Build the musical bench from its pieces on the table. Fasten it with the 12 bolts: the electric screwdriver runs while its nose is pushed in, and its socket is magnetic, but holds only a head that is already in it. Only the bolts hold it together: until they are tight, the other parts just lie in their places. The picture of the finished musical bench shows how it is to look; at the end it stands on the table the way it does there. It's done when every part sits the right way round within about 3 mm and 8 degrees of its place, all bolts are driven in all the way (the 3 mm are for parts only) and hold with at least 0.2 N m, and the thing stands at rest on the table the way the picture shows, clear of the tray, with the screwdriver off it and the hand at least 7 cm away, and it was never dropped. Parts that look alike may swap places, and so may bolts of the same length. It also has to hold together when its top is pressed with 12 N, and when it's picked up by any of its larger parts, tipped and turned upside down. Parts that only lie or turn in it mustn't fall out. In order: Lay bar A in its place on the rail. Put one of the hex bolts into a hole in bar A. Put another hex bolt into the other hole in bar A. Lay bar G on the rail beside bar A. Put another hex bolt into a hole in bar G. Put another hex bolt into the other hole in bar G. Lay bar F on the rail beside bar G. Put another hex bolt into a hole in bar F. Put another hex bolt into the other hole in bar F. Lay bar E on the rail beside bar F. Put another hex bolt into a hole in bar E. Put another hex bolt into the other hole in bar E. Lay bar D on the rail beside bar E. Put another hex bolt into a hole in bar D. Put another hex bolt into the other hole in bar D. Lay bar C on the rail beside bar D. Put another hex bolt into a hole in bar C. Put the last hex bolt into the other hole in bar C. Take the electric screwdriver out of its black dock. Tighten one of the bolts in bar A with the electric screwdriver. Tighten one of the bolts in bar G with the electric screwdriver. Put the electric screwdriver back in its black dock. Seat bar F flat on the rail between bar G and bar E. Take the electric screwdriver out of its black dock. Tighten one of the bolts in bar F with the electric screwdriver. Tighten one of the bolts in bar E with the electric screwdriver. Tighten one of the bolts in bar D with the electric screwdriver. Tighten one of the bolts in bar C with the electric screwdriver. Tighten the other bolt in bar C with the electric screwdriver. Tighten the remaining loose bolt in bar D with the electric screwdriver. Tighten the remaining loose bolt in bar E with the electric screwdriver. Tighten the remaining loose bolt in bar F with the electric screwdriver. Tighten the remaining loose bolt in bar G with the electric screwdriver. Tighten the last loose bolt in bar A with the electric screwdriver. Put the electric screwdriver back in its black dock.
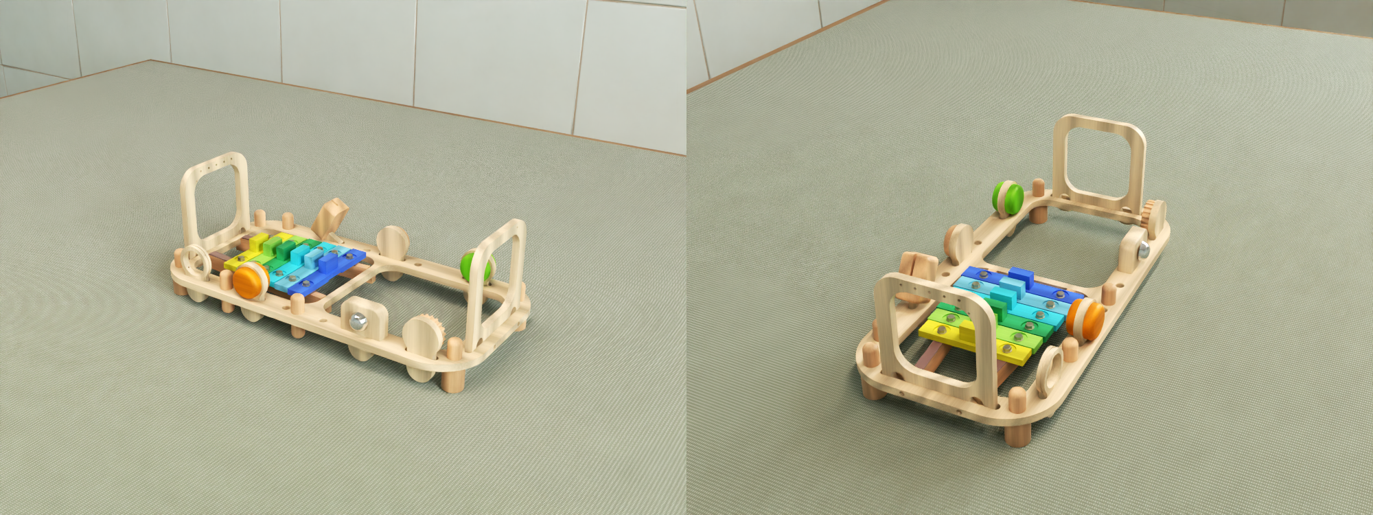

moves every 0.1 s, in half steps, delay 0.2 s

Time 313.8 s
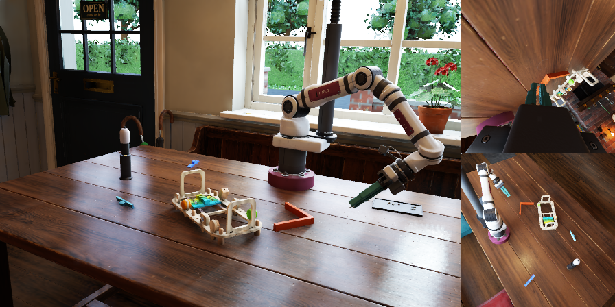C514 R581601520427567511442446439006

R444498482481532495500
R446496486479532498500
R447494488479532498500
R447492490481532497500
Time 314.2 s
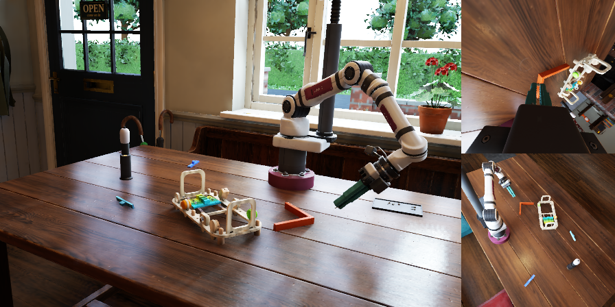C514 R568601515433572518427441467006

R448494492481534497500
R448496494481534497500
R448496495482532499500
R449494497482532499500
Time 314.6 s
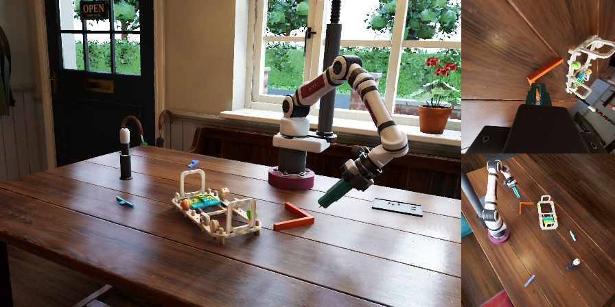C514 R557599513441577524420440494006

R449494499482534499500
R447496500482534499500
R447496502482534501500
R450494503482534501500
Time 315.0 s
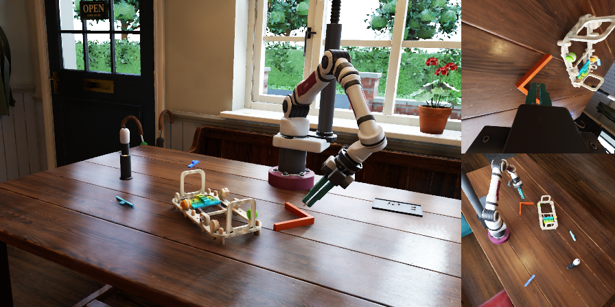C514 R547598513447580527421441519006

R450494503482534501500
R452494505484534501500
R452496507484534501500
R452496507482534503500
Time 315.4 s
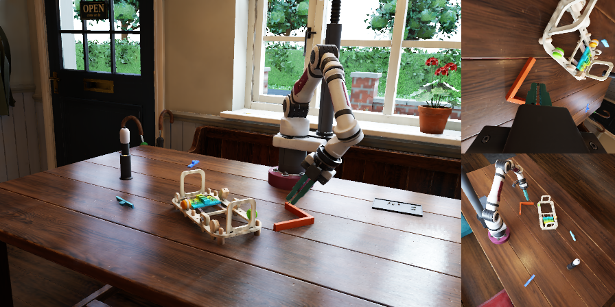C514 R537597514454584528429446545006

R453494509484534503500
R451492509484534503500
R451494511484536503500
R454494513484536503500
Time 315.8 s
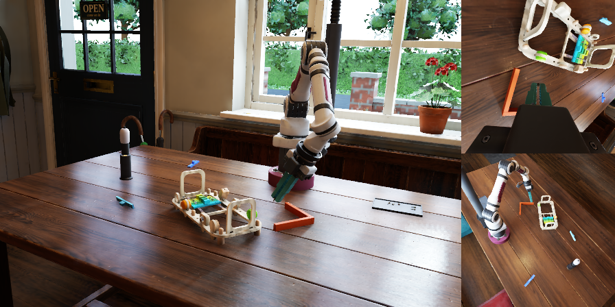C514 R526596515460587529445452568006

R454492515484534503500
R454492515484534503500
R454494515484534503500
R456496516485536505500
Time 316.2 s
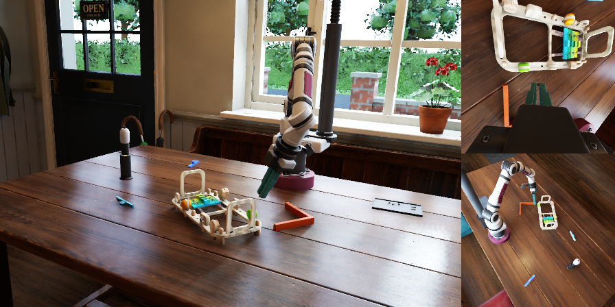C514 R515595518467590528468462587006

R456496516485536505500
R456496516487534505500
R457496518486534503500
R457496520487534505500
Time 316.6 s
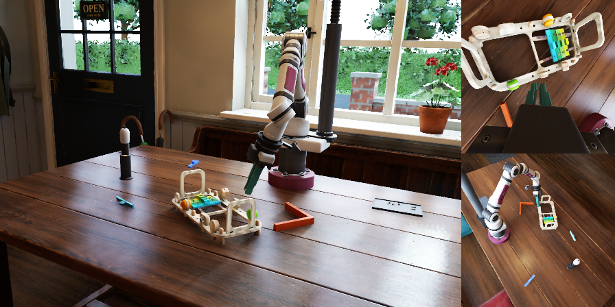C514 R506594522472593526493471596006

R457494522487536505500
R460494524487536505500
R462496525487536505500
R462498523487536505500
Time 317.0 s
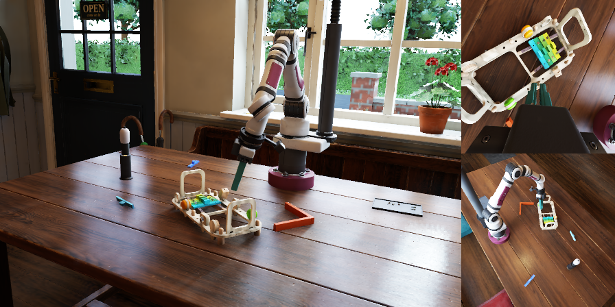C514 R497593526477595523519481596006

R462506523487536505500
R464516525487534505500
R473534521491526504500
R484550513494516503500
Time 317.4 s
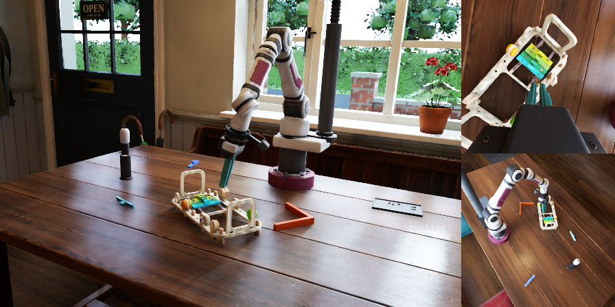C514 R489594531480596519544492589006

R493550505
R498536502
R500518502
hold
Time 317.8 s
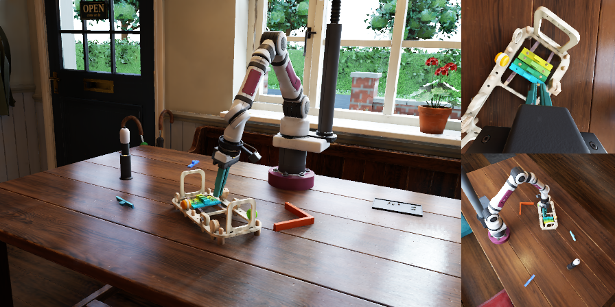C514 R486603533480596518551494586006

R500500500
hold
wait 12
R498502500498500500500
R498504500496500501500
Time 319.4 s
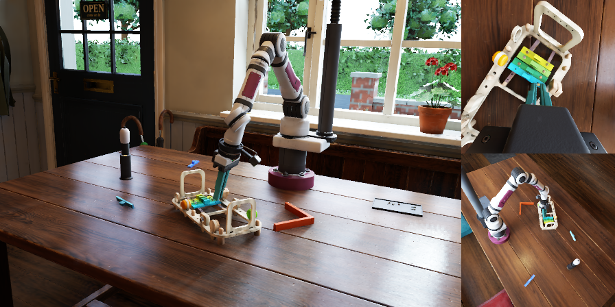C514 R486604533480596518551495586006

R500506500
R500506500
hold
hold
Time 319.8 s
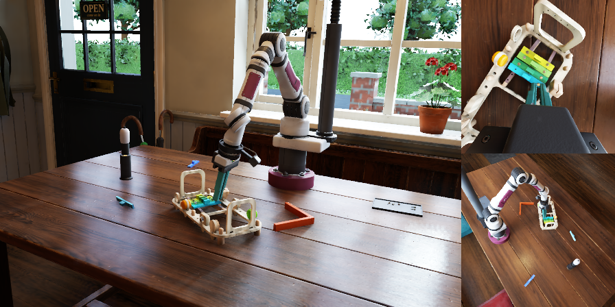C514 R486605534479596516551496586006

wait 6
R500500500498498502500
R500500500498496502500
R500500500500494500500
hold
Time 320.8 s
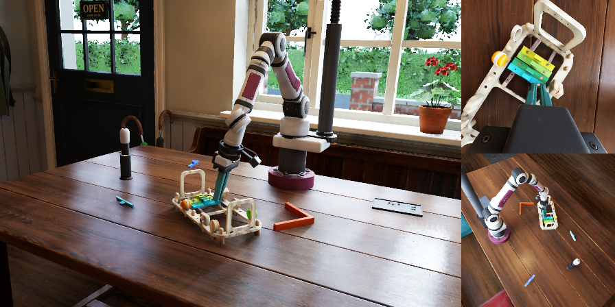C514 R486605534478596515550497587006

R500500500500498500500
hold
hold
hold
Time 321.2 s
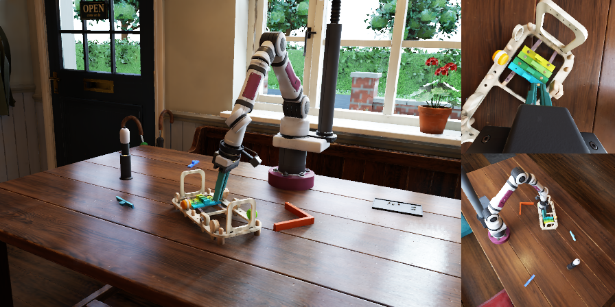C514 R486605534478596515548497588006

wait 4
R500504500
R500508500
R500508500
hold
R500502500
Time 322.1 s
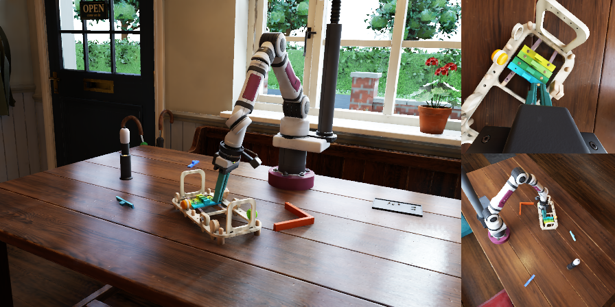C514 R486607534478596515548497588006

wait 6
R500500500500500500514
R500500500500500500506
hold
hold
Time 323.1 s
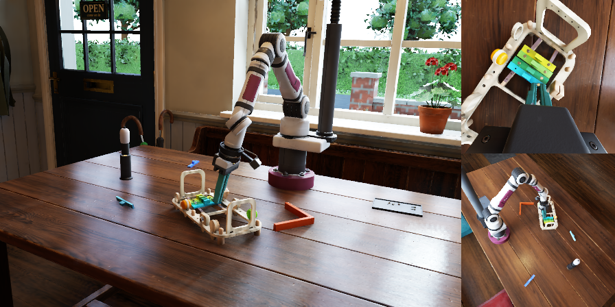C514 R486607534478596515548497588006

hold
hold
hold
hold
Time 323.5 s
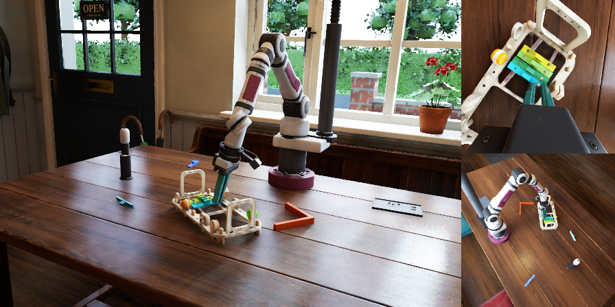C514 R486607534478596515548497588012

hold
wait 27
R500496500
R500476500
R504454497500498500500
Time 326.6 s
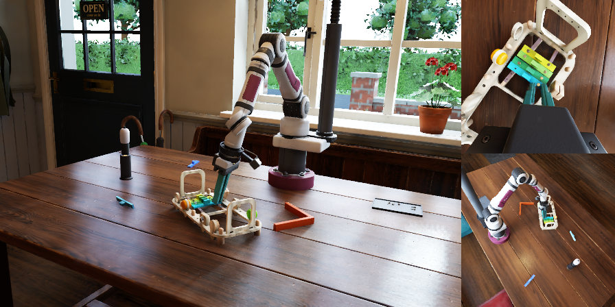C514 R486607534478596515548497588012

R516440487502490498500
R528440474506482497500
R544464461507474495500
R556490453507468493500
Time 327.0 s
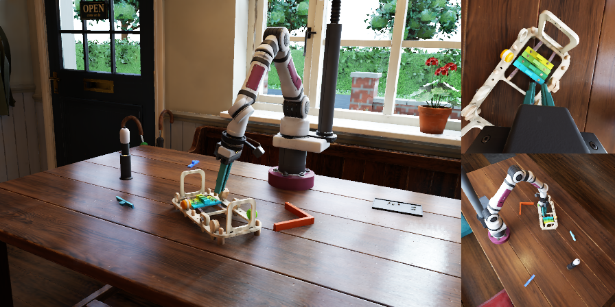C514 R489595531478596515541496591012

R564502449507464493500
R566504449507464493500
R569506455508464490500
R572508460508462490500
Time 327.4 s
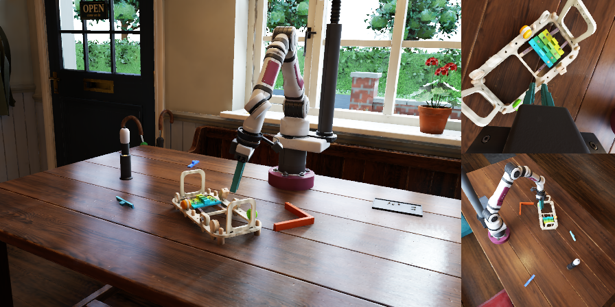C514 R500594522478597515521490597012

R574508462506462491500
R578506463507464493500
R579508465507464493500
R580510469506464491500
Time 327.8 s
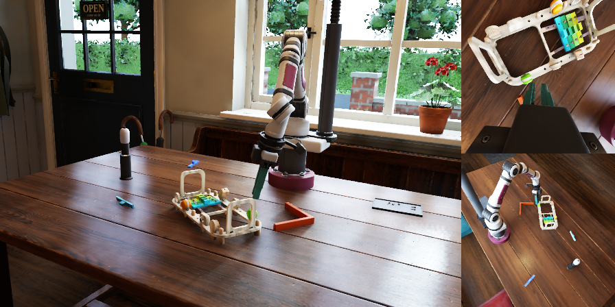C514 R515595513480597515494484598012

R581512475506464491500
R583512476507462493500
R584510480507462493500
R585508484508464490500
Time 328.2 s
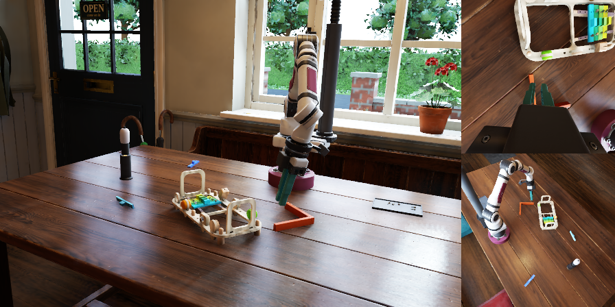C514 R534597507480597515464479591012

R585506488508464490500
R584506492508464490500
R585506496507464493500
R585508498507464493500
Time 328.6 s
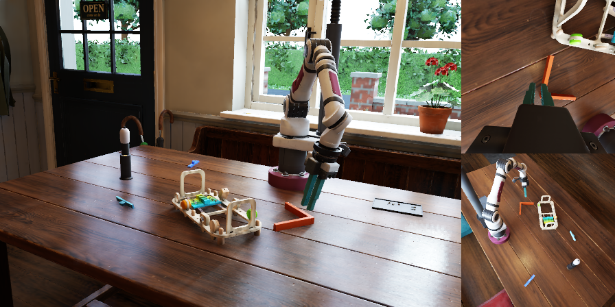C514 R550598504481597515443476579012

R586512502509464492500
R586512504508464490500
R587512510508464490500
R586508514509464492500
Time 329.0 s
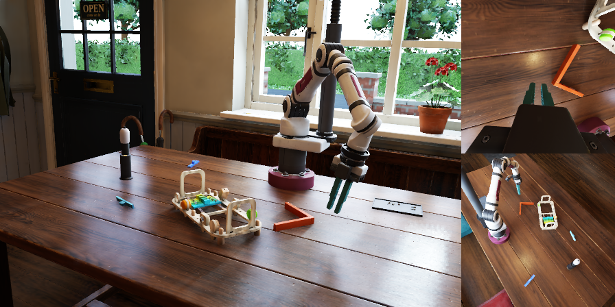C514 R570600505482597516421476557012

R586506516509464492500
R585508519511464492500
R582508525511464492500
R581508530509464492500
